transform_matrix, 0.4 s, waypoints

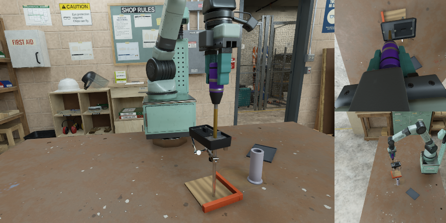R 465 91 356, 0 0 -100, -95 -31 0, 36. Camera 917 -73 391, -97 7 -24, 8 100 -4
matrix: 0.312 -0.950 -0.001 0.465 -0.950 -0.312 0.000 0.091 0.000 0.001 -1.000 0.356; gripper: 0.036

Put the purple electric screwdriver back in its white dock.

matrix: 0.311 -0.950 -0.004 0.465 -0.950 -0.311 -0.001 0.091 -0.001 0.004 -1.000 0.362; gripper: 0.026
